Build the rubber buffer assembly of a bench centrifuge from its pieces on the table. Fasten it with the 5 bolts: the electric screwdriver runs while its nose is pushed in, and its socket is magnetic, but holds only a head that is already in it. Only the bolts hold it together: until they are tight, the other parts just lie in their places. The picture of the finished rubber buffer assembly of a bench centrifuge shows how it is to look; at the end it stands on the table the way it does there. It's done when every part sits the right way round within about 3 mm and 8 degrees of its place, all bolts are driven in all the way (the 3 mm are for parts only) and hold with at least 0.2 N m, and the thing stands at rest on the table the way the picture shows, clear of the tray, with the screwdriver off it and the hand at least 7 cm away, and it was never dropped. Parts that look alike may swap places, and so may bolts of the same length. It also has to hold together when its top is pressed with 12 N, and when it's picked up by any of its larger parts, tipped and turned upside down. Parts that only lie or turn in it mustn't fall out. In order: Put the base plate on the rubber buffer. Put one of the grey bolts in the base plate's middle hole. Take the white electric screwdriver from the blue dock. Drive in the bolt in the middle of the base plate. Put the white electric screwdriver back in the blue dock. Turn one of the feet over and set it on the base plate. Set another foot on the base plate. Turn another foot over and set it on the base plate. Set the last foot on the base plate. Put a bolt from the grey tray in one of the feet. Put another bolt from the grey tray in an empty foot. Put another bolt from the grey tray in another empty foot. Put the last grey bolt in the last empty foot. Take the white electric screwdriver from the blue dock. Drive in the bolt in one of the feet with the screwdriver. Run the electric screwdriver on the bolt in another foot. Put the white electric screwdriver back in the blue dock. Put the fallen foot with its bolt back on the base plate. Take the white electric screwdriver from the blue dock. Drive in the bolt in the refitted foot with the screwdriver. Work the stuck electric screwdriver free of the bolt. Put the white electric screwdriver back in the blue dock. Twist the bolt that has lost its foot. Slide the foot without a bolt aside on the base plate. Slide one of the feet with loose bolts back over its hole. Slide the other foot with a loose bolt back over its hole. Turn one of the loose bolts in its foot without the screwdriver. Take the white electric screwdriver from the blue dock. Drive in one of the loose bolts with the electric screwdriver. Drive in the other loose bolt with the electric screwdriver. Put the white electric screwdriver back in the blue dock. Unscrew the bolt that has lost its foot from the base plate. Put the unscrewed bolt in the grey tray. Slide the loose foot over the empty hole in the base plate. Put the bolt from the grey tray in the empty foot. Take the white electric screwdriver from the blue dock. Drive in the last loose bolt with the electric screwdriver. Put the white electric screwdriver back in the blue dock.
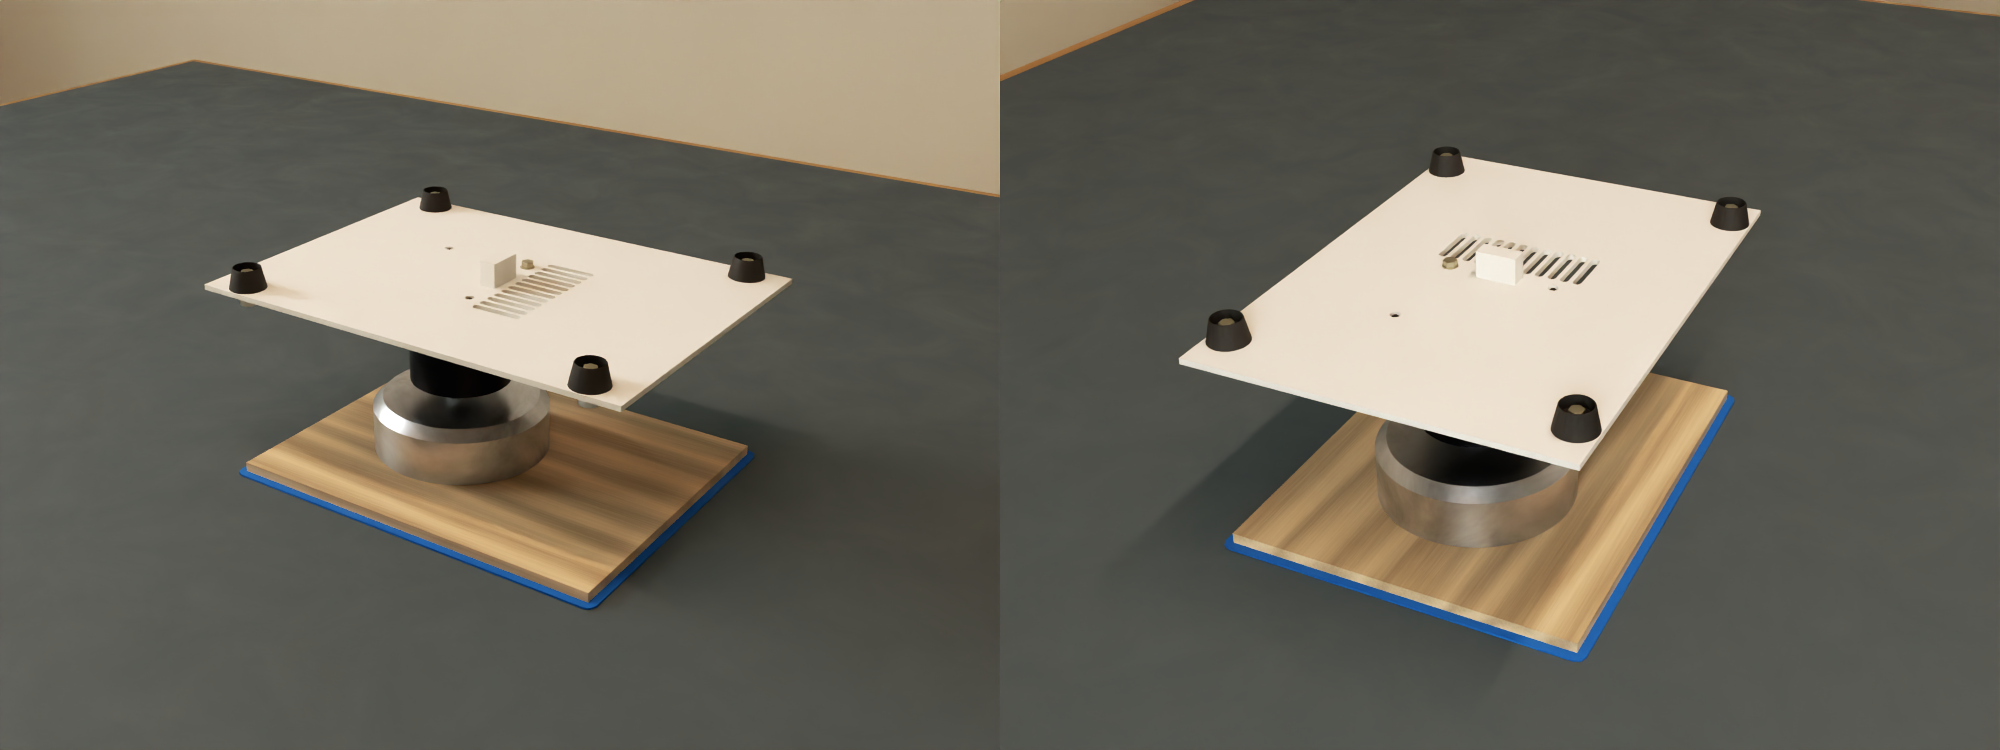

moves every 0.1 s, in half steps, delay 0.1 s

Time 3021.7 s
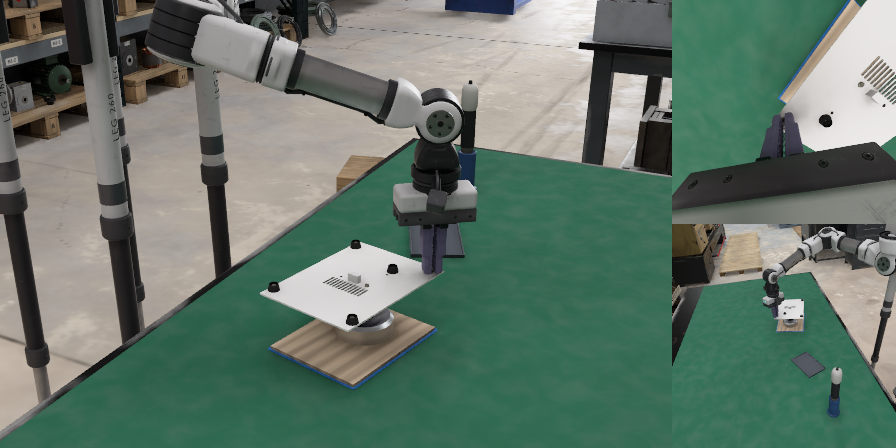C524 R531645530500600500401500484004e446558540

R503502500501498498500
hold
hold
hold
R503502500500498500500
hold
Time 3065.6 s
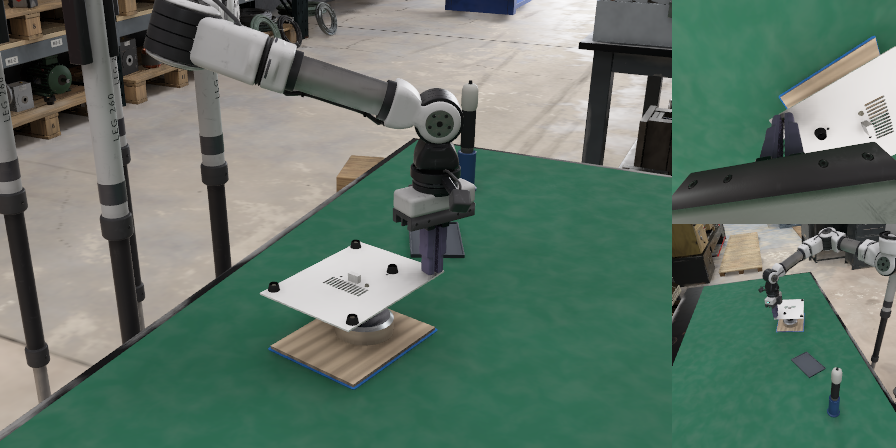C524 R531645530501600500414501448004e445559540

hold
hold
R502500501
hold
R502500501500498500500
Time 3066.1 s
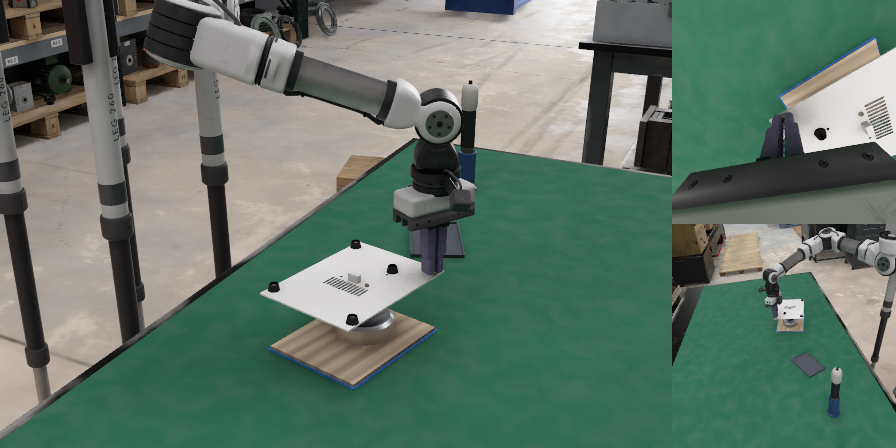C524 R531645530501600500414501448004e445559539

hold
hold
hold
hold
hold
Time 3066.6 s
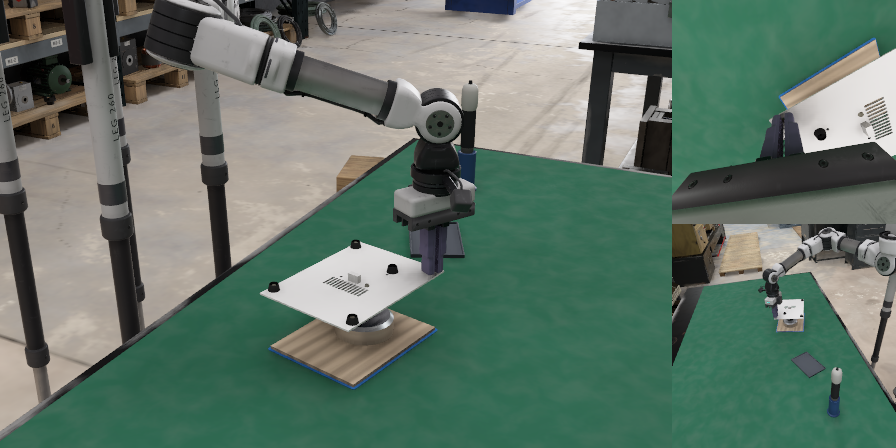C524 R531645530501600500415501448004e445559540

R502500501500498500500
hold
hold
hold
hold
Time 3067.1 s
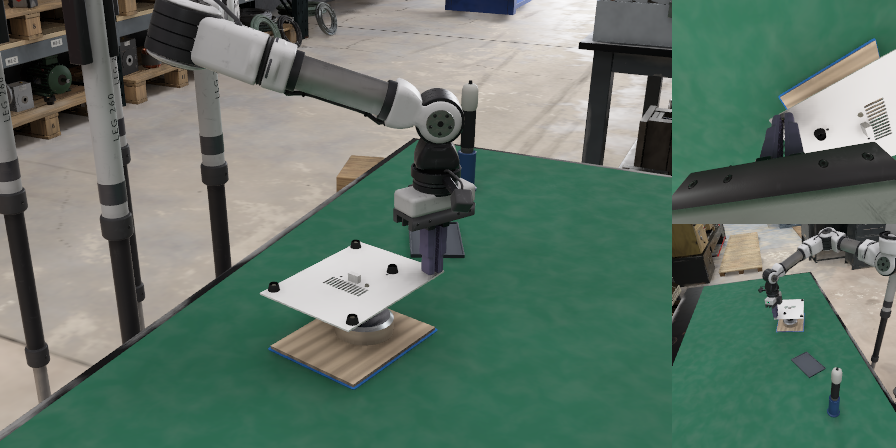C524 R531645530500600500415500447004e446559540

R503500500
hold
R503500500500498500500
R502500501
hold
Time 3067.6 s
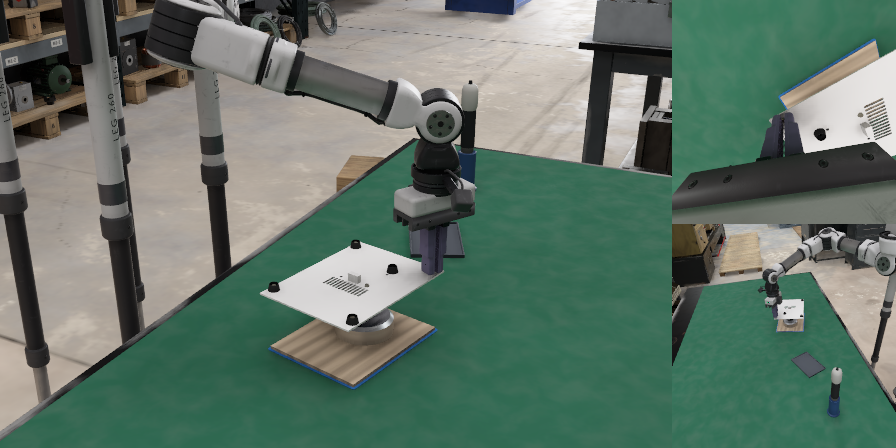C524 R531645530500600500416500446004e446559540

hold
hold
R502502501501498498500
hold
hold
